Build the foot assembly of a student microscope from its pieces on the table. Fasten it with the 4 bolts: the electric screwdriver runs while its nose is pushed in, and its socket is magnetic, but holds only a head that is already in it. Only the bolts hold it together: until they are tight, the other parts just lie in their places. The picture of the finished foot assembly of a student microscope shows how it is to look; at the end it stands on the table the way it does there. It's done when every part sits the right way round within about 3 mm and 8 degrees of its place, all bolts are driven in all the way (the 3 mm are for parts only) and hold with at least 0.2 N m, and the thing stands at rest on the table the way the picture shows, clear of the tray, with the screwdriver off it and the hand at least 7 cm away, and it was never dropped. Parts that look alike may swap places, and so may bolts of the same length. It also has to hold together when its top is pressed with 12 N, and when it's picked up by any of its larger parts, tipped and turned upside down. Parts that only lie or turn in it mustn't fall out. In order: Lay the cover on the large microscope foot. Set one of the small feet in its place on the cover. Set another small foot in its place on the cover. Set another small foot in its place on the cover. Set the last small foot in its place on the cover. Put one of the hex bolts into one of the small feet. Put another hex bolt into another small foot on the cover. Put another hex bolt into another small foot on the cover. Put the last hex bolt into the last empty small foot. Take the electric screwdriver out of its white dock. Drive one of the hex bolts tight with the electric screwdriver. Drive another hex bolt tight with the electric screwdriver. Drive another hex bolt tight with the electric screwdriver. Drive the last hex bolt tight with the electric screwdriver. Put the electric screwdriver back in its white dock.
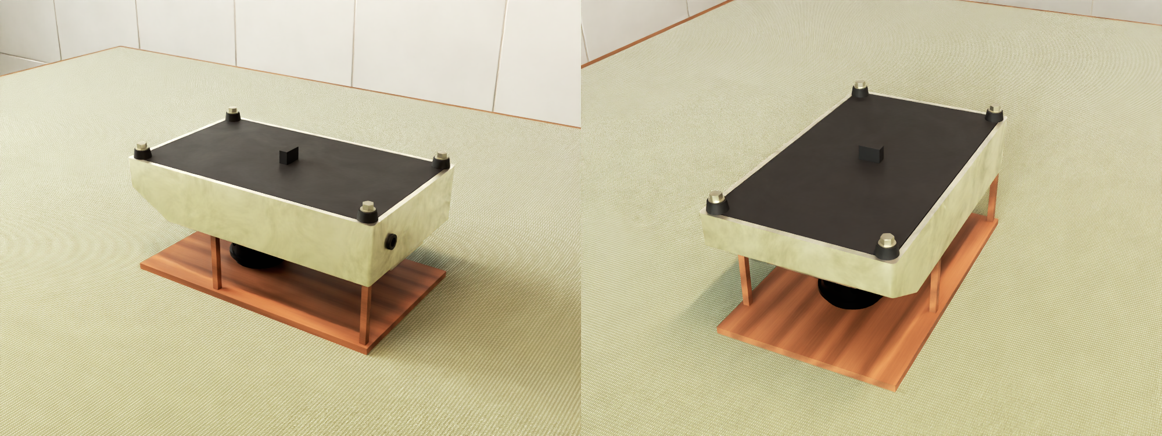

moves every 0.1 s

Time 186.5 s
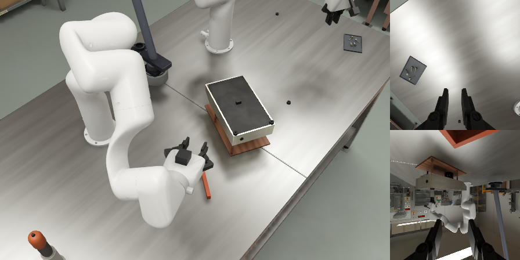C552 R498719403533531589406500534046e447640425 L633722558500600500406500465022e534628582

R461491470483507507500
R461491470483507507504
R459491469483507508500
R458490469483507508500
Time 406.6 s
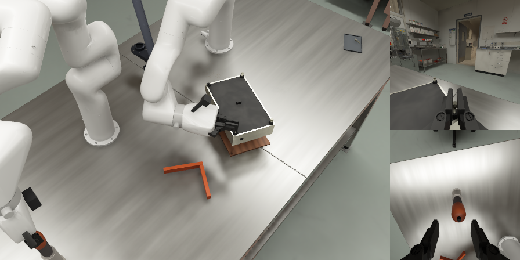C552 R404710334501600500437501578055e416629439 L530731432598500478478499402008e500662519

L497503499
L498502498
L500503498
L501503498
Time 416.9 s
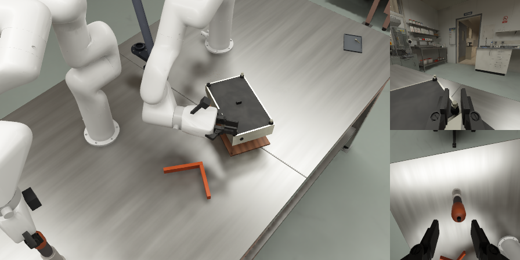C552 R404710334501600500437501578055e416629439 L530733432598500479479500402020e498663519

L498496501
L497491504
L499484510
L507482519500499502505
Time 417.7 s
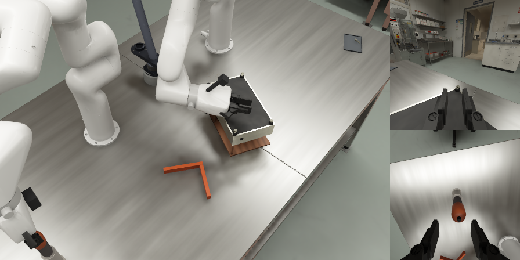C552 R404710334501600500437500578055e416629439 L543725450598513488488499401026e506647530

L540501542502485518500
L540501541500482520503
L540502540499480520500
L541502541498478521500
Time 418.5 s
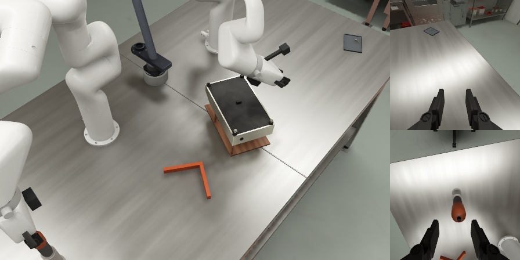C552 R404710334501600500437500578055e416629439 L576728484568565534545499411039e526632552

L540504541490477518500
L538504542489478517500
L537504542487478516500
L537504541486478515503
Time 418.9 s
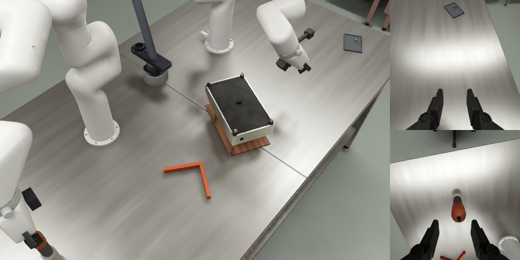C552 R404710334501600500437500578055e416629439 L592730502538584539571500430042e531629564

L538503541485478513500
L538504541484478512500
L538506540484478510500
L538507539485478508500
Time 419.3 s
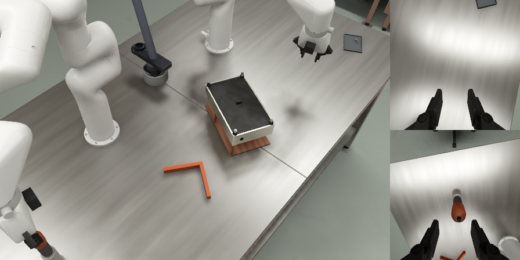C552 R404710334501600500437500578055e416629439 L608732518513596527590500456044e533628572

L540505539487477505500
L538504537490478503500
L539506540494478501500
L539508541497478501500
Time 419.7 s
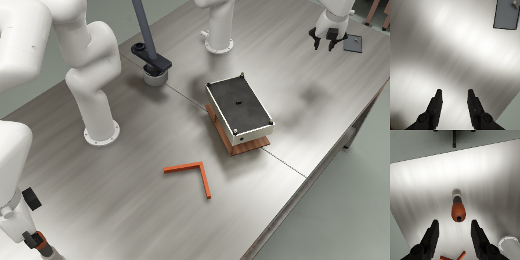C552 R404710334501600500437501578055e416629439 L624734535502599517599500487044e537628571

L540508540499478500500
L541508541500477499500
L540510539500478499500e526512474
L541510539500478500500
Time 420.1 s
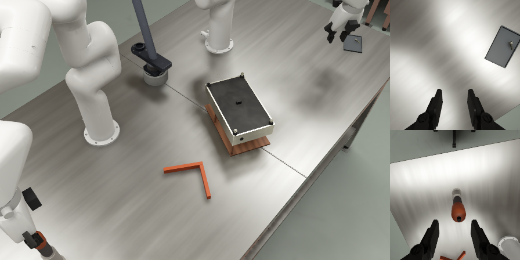C552 R404710334500600500437500578055e416629439 L641738552496599516598500521044e547632561

L539511539500479500500
L538512539500480499500
L536514540500481499500
L537514539500484499500
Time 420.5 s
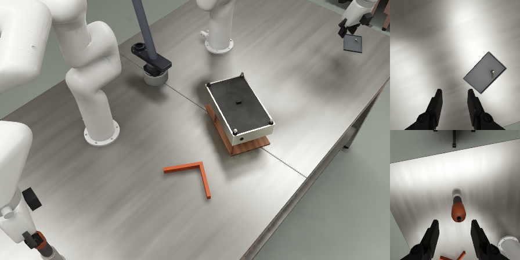C552 R404710334500600500437500578055e416629439 L657743568492599514588500548044e561641554

L537515538500487500500
L535517537500490500500
L534519534500493499500
L528521528500496499500
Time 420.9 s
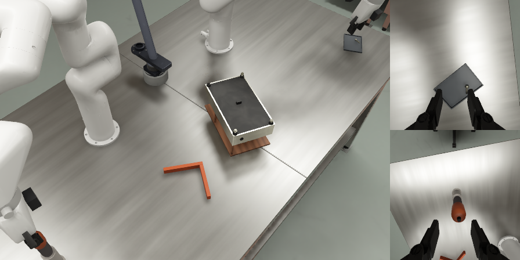C552 R404710334500600500437500578055e416629439 L672751583490599513581500559044e577653555

L520522519
L511520510
L504514503500500499500
L501507500
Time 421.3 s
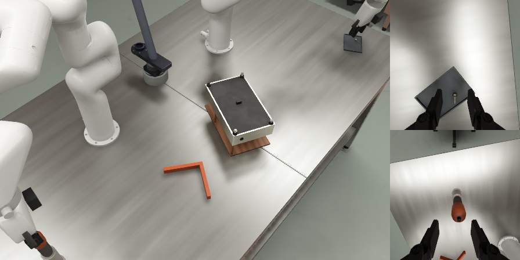C552 R404710334501600500437500578055e416629439 L676758587490599513580500560044e584660557

hold
L500502499
hold
L500500500
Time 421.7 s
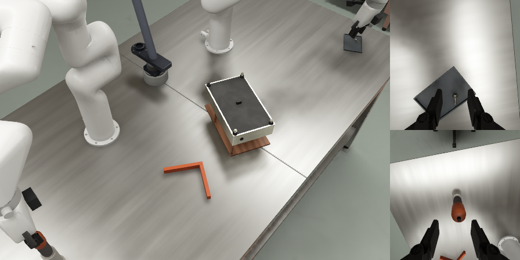C552 R404710334501600500437501578055e416629439 L676758587491599513580500560044e584661557

hold
hold
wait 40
L500500500500500500490
L500501500
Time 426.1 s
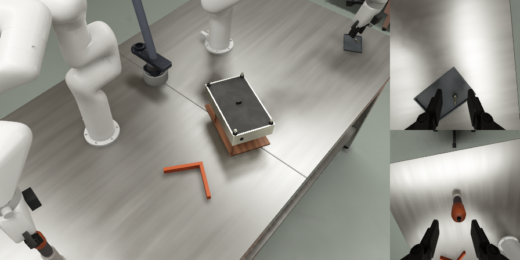C552 R404710334501600500437501578055e416629439 L676758587491599513580500560044e584660557

L500502500500500500481
L500504500
L500505500499501500482
L499505500
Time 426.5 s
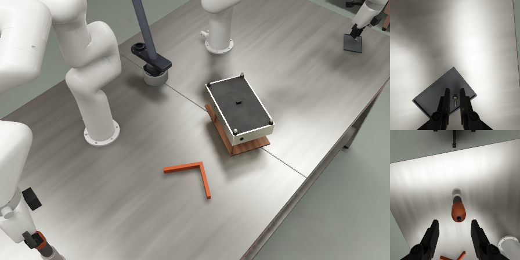C552 R404710334501600500437501578055e416629439 L676760587491599513581500559017e584661557

L499504500
L500504500
L500505500
L499506501
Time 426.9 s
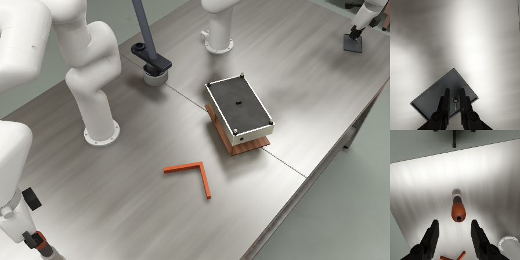C552 R404710334501600500437501578055e416629439 L676762587491599512581500559017e585662557

L499506501
L499506501
L500505501
L500505501
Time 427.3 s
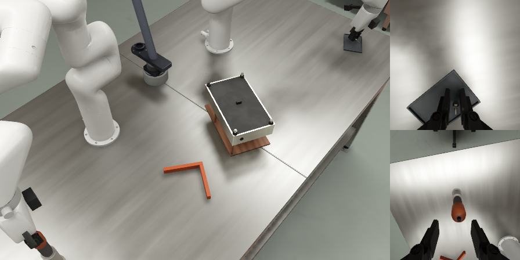C552 R404710334501600500437501578055e416629439 L676764587491599512581500559017e585662557

L499505501
L499504500
L500500500
L500500500500500501497
L500500500500500500496
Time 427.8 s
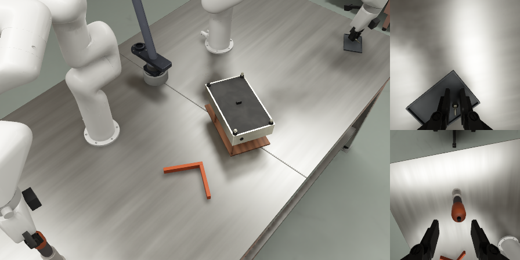C552 R404710334501600500437501578055e416629439 L676764587491599512581500559017e586663557

L500500500500500500509
hold
hold
hold
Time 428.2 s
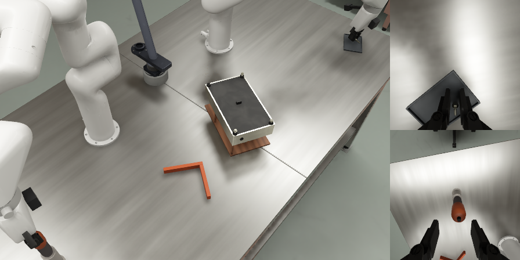C552 R404710334501600500437501578055e416629439 L676764587491599512581500559016e586663557

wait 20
L499500499501500500495
hold
hold
hold
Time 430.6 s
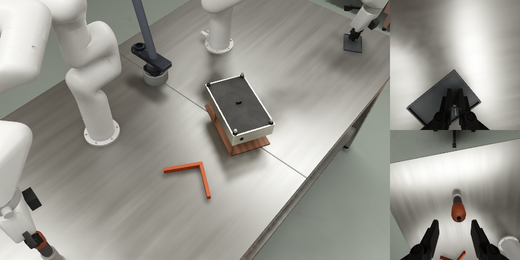C552 R404710334501600500437501578055e416629439 L675764587491599513581500559011e585663556

hold
L501500500
L502500499
L502500498
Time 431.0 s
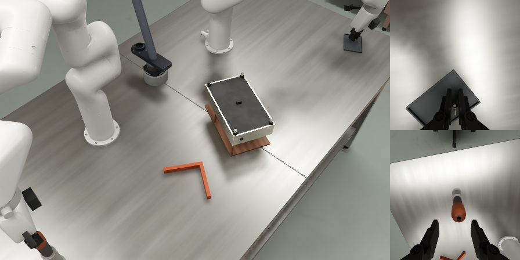C552 R404710334501600500437501578055e416629439 L676764587491599513581500559011e586663556

hold
hold
L500500500500500500489
hold
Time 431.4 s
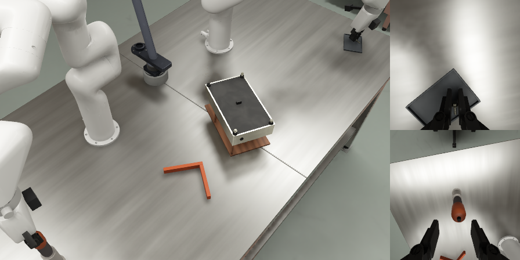C552 R404710334501600500437501578055e416629439 L676764587490599513581500559010e586663556

hold
hold
hold
hold
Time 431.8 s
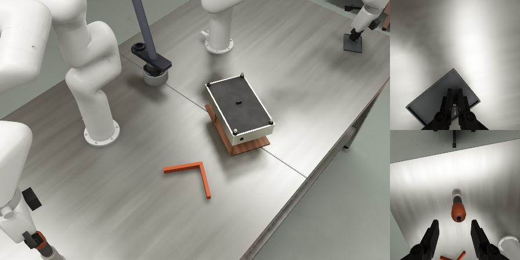C552 R404710334501600500437501578055e416629439 L676764587490599513581500559008e586663556

hold
hold
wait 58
Le500494515
Le500489529
